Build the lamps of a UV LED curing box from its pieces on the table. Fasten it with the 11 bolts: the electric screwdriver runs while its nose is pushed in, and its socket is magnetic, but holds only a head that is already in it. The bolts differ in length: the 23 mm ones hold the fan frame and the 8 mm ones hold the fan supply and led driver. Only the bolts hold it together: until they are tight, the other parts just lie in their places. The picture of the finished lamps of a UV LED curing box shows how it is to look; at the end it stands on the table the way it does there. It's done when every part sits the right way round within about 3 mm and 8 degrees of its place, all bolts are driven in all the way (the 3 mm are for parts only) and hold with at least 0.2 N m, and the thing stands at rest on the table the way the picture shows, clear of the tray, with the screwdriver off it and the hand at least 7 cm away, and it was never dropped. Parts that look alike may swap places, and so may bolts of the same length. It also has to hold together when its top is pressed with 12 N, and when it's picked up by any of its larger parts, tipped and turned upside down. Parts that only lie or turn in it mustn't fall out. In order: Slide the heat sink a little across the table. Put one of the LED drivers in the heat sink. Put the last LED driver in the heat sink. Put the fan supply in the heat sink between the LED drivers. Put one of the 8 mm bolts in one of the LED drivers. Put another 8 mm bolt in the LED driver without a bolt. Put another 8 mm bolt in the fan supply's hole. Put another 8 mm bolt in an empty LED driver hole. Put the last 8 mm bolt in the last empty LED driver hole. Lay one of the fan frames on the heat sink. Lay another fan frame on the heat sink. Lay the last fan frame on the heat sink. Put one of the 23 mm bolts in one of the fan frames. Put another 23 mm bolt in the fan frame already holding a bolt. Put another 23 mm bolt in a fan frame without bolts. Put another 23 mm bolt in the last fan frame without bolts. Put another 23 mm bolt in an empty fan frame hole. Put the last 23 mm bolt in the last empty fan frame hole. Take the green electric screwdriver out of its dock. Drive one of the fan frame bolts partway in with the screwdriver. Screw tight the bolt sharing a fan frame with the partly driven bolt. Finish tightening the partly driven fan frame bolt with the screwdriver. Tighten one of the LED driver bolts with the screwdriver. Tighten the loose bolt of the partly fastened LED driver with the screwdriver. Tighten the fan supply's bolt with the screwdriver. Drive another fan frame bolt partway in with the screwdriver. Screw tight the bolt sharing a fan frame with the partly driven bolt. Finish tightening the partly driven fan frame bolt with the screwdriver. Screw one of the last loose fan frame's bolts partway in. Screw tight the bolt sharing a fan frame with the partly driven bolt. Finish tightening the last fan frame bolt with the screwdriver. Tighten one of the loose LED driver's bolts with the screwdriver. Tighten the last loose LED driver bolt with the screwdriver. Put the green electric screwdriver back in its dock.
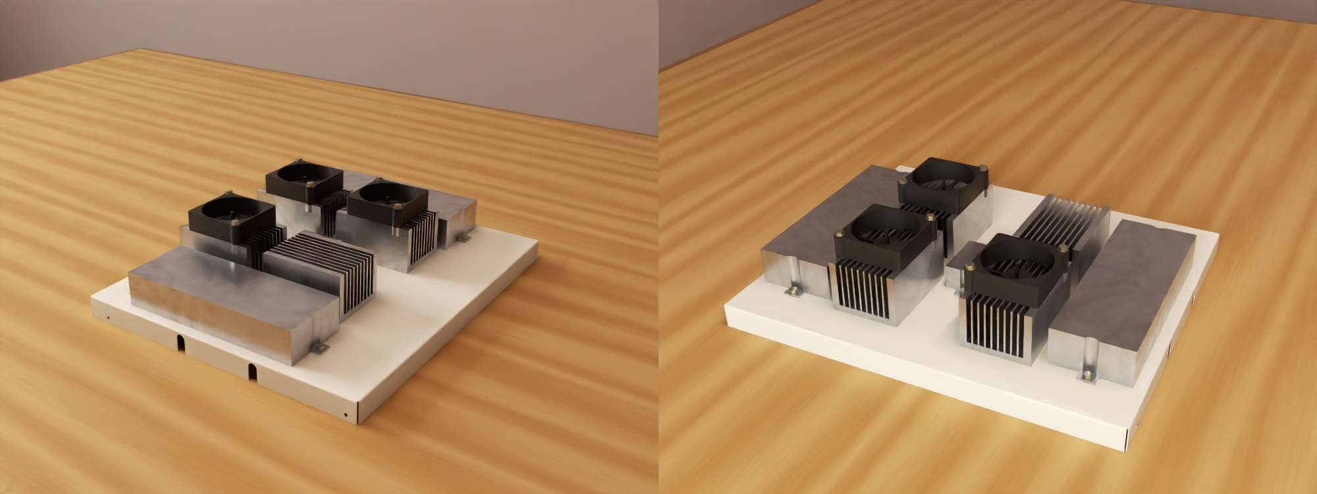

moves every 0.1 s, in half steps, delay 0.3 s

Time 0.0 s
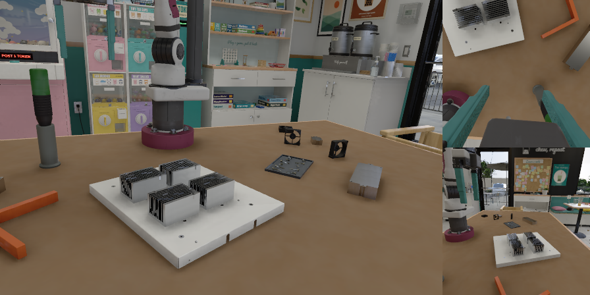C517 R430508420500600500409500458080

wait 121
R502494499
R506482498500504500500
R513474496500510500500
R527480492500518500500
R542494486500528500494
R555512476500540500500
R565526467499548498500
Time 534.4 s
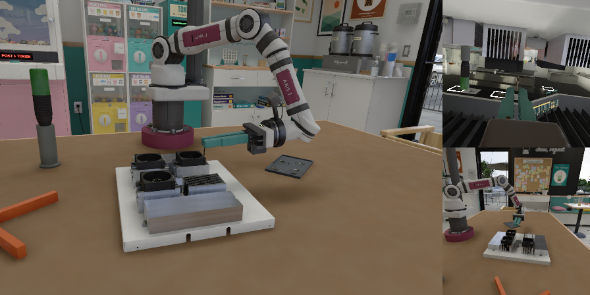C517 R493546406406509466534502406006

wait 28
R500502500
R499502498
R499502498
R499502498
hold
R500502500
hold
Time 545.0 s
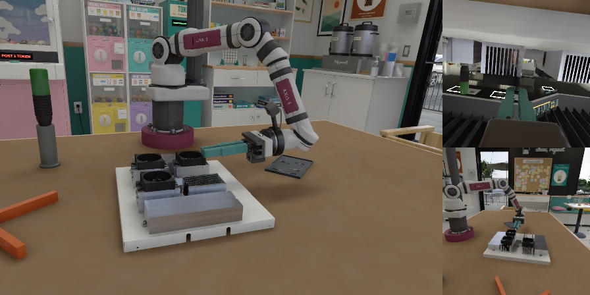C517 R493552406406509466534501406006

R504496501
R514486504
R527476515498500494500
R541472536495502483500
R550474552492504471500
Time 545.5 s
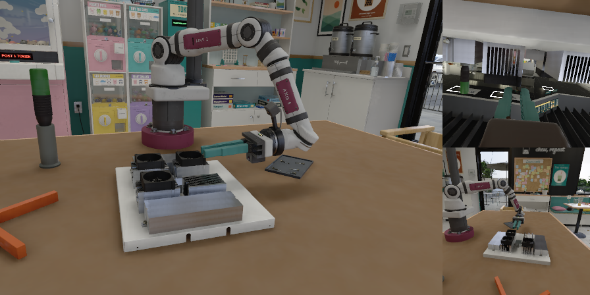C517 R494551407406509466534501406012

R554482564488506460500
R554490566488508451500
R554496564487512446500
R552502560486516444500
R552510558488520443500
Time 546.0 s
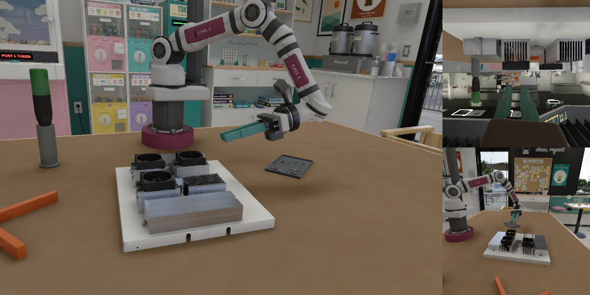C517 R505545418410528467531487406012

R554518557490522443500
R554522557492524442500
R555524555494524441500
R555524553496526443500
R556526551500528442500
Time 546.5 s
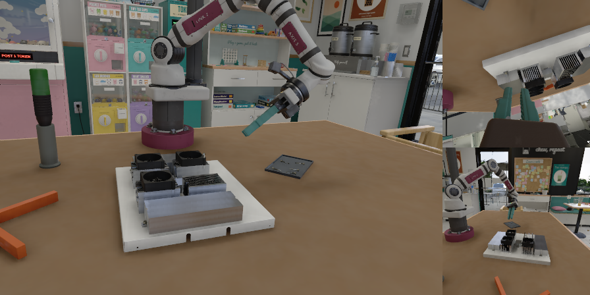C517 R518548434429565473506466406012

R557528548504528443500
R558532544509528445500
R558536542512528449500
R555538540513526452500
R548538536515522458500
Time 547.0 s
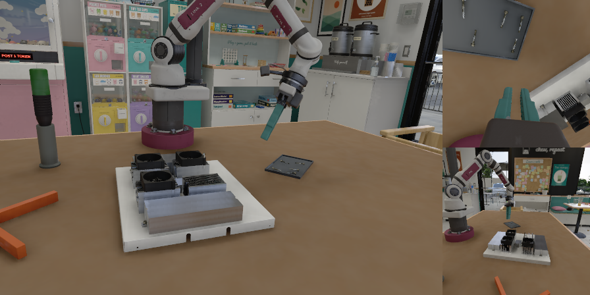C517 R532555447464592484468471410012

R539538526513518467500
R528538517510514476500
R517536510506508486500
R507530504
R502520499
